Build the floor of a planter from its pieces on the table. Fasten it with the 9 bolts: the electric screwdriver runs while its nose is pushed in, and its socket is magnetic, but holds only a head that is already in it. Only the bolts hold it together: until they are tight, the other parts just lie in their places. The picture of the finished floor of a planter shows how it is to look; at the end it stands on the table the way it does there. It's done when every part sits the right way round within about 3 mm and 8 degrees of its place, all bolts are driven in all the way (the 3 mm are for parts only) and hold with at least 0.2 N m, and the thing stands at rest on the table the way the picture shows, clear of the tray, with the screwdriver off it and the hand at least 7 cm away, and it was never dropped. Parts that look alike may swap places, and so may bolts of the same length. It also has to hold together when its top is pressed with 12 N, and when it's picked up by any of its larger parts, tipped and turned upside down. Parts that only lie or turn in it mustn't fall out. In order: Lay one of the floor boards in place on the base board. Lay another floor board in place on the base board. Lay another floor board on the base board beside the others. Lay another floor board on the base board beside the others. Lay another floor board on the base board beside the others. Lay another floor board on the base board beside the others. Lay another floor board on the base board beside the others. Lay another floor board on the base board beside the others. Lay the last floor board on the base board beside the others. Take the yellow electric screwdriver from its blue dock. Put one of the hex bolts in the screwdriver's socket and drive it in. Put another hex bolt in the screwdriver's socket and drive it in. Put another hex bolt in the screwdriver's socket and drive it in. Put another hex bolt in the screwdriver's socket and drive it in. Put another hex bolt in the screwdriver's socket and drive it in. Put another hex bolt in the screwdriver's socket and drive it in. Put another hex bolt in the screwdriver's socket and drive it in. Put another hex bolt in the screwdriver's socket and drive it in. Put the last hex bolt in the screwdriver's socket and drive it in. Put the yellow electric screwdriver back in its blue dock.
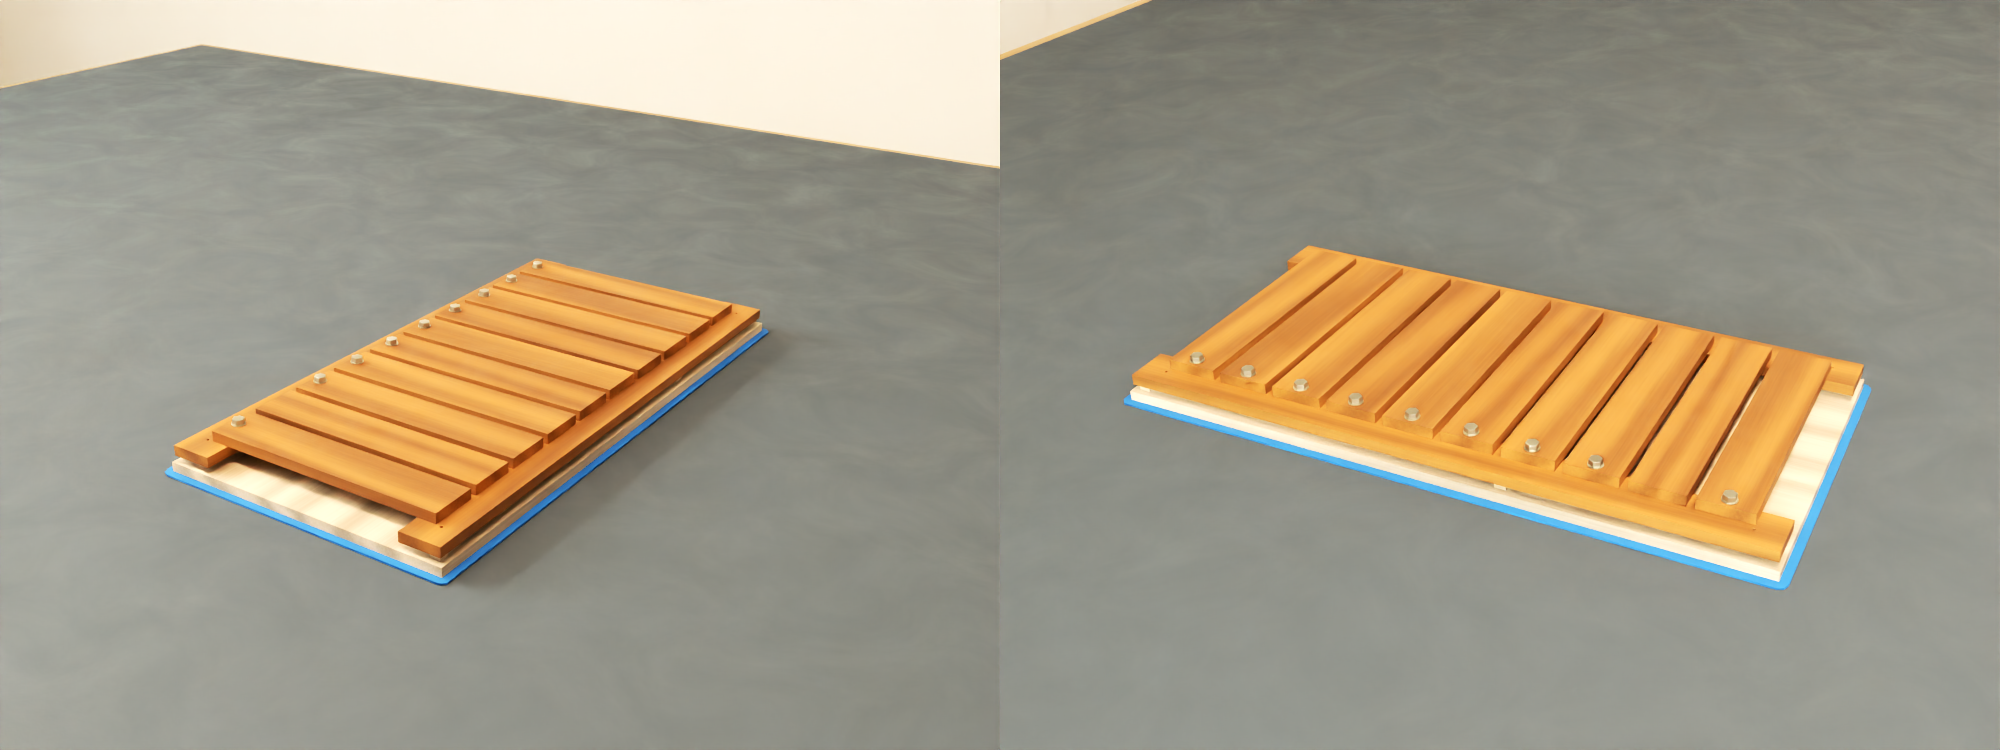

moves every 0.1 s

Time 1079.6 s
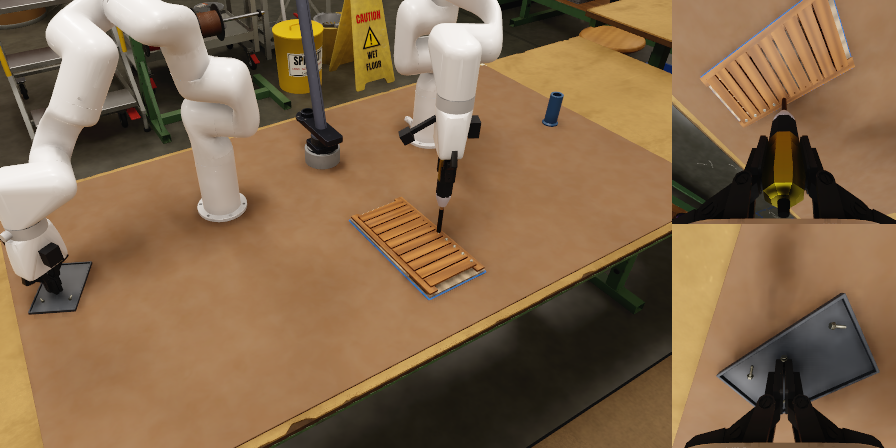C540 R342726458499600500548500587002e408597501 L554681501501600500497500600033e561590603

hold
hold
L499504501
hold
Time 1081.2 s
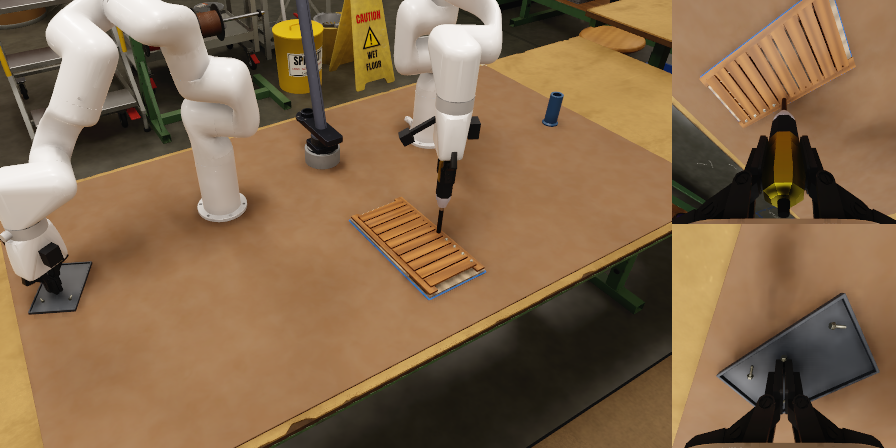C540 R342726458499600500548500588002e408597501 L554682501501600500497500600033e561590603

L500505502
L500505501
hold
hold
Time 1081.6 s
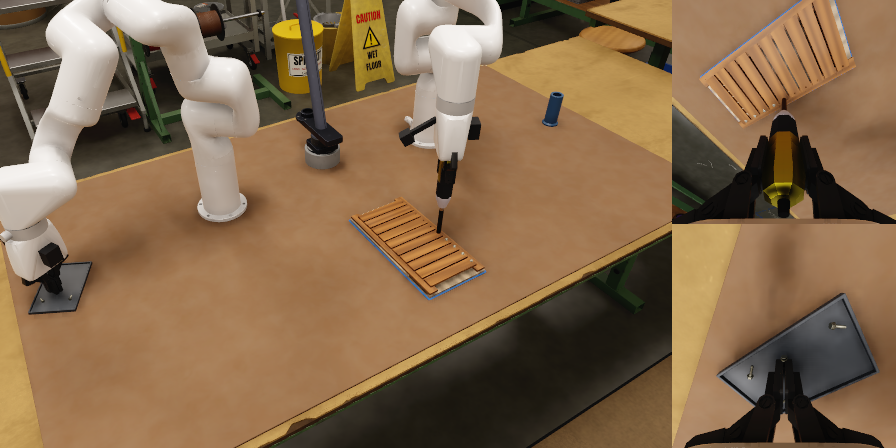C540 R342726458499600500548500587002e408597501 L554682501501600500497500600033e561590603

L500505501
hold
L499504501
hold
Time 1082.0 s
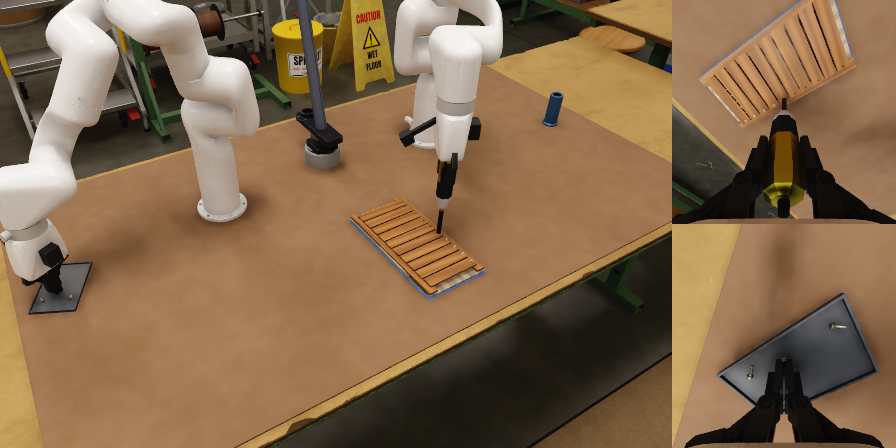C540 R342726458499600500548500588002e408597501 L554682501501600501497499600033e561590603

hold
hold
hold
L500505501
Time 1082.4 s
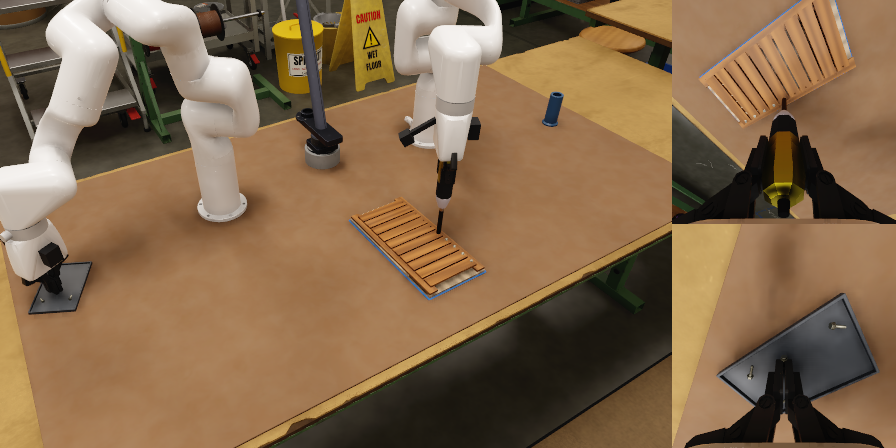C540 R342726458499600500548500587002e408597501 L554682501501600500497500600033e561590603

hold
L499505501
hold
hold
L499504502
